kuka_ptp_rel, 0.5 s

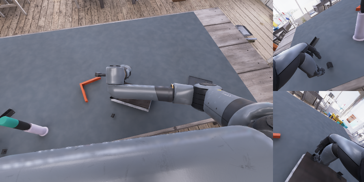R joints 37 20 -72 93 5 -90 101, 517 20 77, 0 2 -100, 92 -39 -1, 9, tips 17 33 123, 24 58 124, 6 58 123, -13 42 58. L joints -34 40 39 82 84 -61 -42, 218 670 46, 0 -18 -98, -99 -17 3, 21, tips 17 -20 124, 26 -72 125, 6 -44 75, -13 -40 67. Torso joints 722. Base. Camera 113 -7 696, 45 -6 -89, -12 -99 0

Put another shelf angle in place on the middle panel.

R: PTP_REL {A1 -1.73, A2 5.56, A3 3.19, A4 8.79, A5 0.42, A6 -3.15, A7 -2.61}
R: GRIP(9.5)
R: SET_ring({ring_x 0.2, ring_y -1.2, ring_z 3.9})
L: PTP_REL {A1 0.15, A2 0.08, A3 -0.04, A4 -0.26, A5 0.04, A6 -0.03, A7 -0.10}
